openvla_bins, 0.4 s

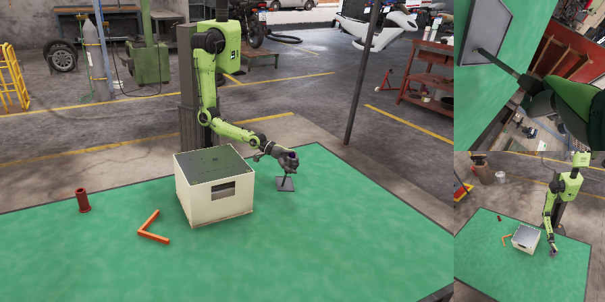R 283 83 1290, 25 61 -75, 95 -1 31, 0, tips 35 64 102, 20 38 67, 5 37 67, -9 34 61. Base. Camera 846, 1 -87 -49

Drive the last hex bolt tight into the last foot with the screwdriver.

118 131 124 127 129 128 0 128 128 128 128 128 128 128 128 128 128 128 128 128 128 128
